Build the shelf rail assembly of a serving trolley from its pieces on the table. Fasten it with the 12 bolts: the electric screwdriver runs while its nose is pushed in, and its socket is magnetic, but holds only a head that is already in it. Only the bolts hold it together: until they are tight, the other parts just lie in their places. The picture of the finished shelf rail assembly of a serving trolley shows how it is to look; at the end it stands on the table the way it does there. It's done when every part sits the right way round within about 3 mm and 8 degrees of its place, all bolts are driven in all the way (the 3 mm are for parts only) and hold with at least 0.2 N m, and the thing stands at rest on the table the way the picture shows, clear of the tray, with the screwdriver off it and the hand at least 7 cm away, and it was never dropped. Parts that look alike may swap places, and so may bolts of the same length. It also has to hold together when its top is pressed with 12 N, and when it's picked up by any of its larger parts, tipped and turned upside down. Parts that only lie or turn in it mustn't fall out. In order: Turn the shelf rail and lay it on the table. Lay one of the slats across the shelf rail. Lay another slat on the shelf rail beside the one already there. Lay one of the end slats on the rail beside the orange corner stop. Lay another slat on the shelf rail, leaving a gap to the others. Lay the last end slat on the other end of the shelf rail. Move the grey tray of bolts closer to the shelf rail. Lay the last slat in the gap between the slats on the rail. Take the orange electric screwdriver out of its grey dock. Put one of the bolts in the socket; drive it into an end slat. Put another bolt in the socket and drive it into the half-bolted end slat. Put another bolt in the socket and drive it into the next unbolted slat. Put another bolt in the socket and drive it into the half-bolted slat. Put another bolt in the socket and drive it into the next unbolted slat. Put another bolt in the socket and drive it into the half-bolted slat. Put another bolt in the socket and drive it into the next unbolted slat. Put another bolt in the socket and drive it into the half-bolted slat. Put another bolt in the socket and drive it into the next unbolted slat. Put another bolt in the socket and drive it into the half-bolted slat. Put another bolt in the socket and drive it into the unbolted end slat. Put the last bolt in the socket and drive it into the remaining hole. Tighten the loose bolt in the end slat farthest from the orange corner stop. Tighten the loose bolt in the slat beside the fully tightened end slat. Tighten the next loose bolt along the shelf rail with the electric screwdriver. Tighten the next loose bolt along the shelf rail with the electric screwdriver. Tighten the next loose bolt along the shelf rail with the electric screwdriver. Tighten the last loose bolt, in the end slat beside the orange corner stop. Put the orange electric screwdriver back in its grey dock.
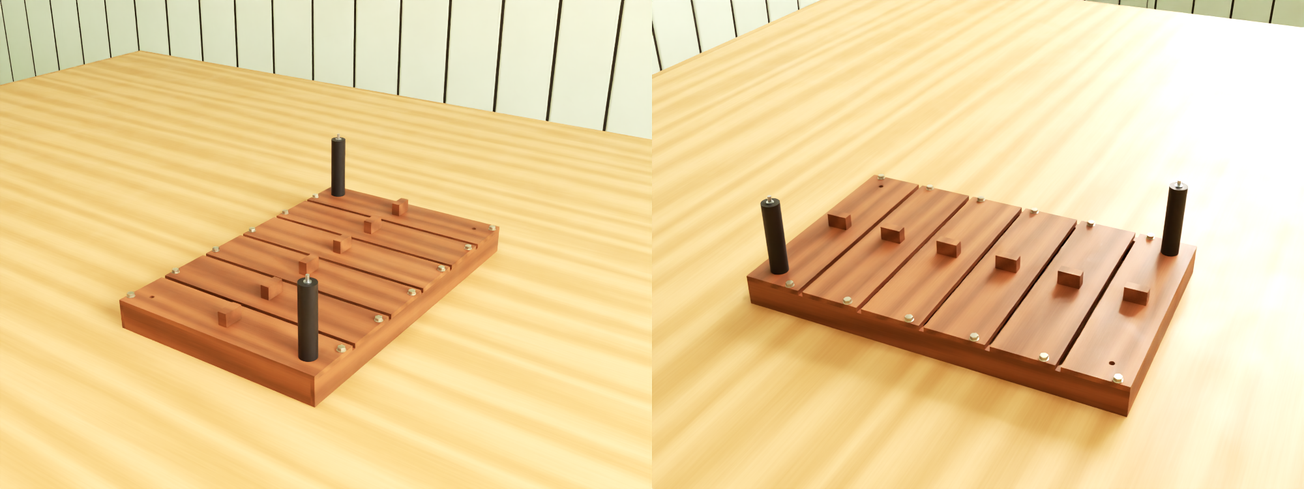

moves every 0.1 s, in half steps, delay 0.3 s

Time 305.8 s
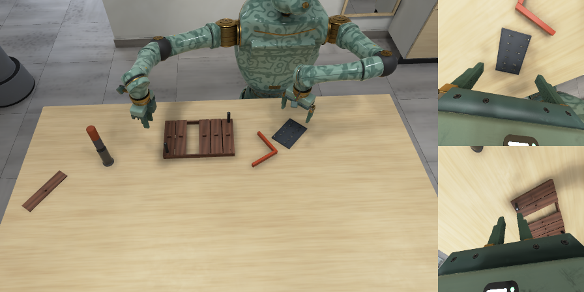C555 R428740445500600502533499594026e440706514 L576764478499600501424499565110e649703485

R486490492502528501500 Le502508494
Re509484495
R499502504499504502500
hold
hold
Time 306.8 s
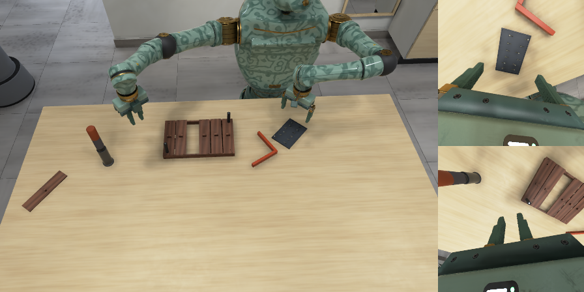C555 R420733443500600501575499566026e446699508 L576764478499600501424499565110e649703486

B498472507
B498465509
R498500499 B497459511
B497453512
B496449513
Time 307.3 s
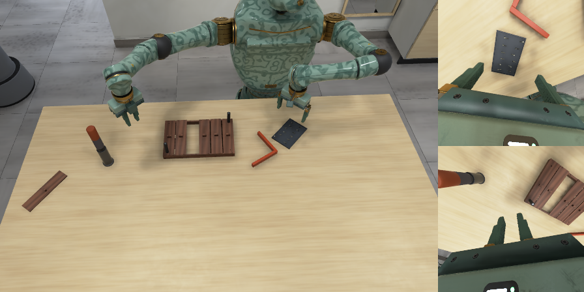C555 R415733441499600501574500567026e439699506 L570764478499600501423499564110e643703487

B496446514
B496444515
B497445514
B497447514
B497450513
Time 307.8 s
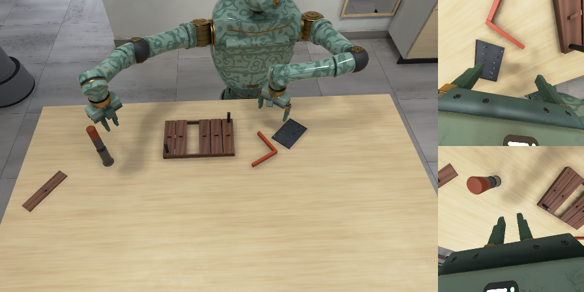C555 R396733435499600501571499570026e418699501 L549764479499600501420499560110e622703491

B496455512
B497461510
B498468508
B498476506
B499484504
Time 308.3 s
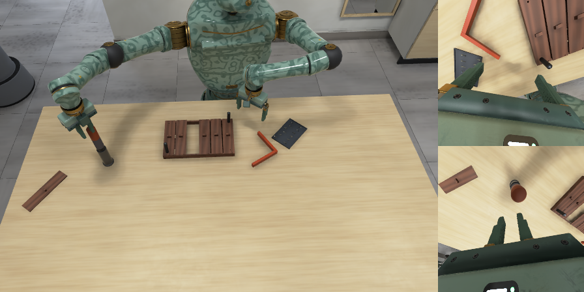C555 R376733427500600501568499574026e395699495 L527764479499600501417499556110e600703495

B499492502
B499495501
B498490503
B496482505
B495475507
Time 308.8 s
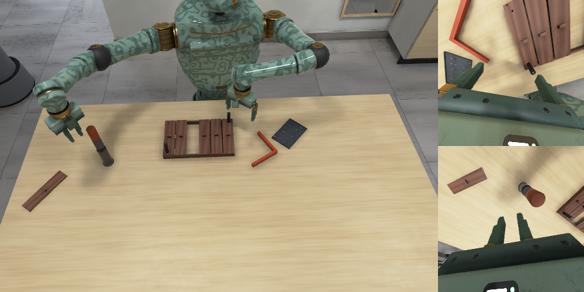C555 R368733424500600501566499575026e386699492 L518764479499600501416499555110e590703496

B494468509
B492462511
B491457512
B490453513
B490450514
